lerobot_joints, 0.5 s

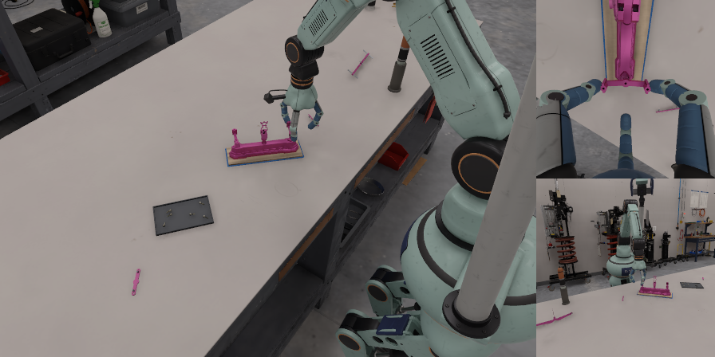R joints 14 33 103 4 35 54, 468 -122 85, 1 0 -100, 33 -94 0, 69, tips 0 -46 146, 39 23 146, -32 19 145. Torso joints 253. Base. Camera -19 662 836, 42 -55 -73, -80 -60 -1
{"j1.pos": 13.9, "j2.pos": 32.6, "j3.pos": 102.6, "j4.pos": 3.8, "j5.pos": 35.2, "j6.pos": 53.7, "grip.pos": 49, "thumb_x.pos": 0.0, "thumb_y.pos": -45.6, "thumb_z.pos": 146.4, "index_x.pos": 38.6, "index_y.pos": 22.9, "index_z.pos": 146.3, "middle_x.pos": -31.8, "middle_y.pos": 18.7, "middle_z.pos": 145.1, "t1.pos": 253.1, "forward.pos": 0.0, "left.pos": 0.0, "turn_left.pos": 0.0}

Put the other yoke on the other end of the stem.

{"j1.pos": 13.9, "j2.pos": 33.3, "j3.pos": 102.7, "j4.pos": 3.9, "j5.pos": 34.5, "j6.pos": 53.7, "grip.pos": 38, "thumb_x.pos": 0.0, "thumb_y.pos": -40.5, "thumb_z.pos": 145.7, "index_x.pos": 33.8, "index_y.pos": 16.9, "index_z.pos": 145.3, "middle_x.pos": -31.5, "middle_y.pos": 18.6, "middle_z.pos": 145.1, "t1.pos": 253.0, "forward.pos": 0.0, "left.pos": -0.2, "turn_left.pos": 0.0}
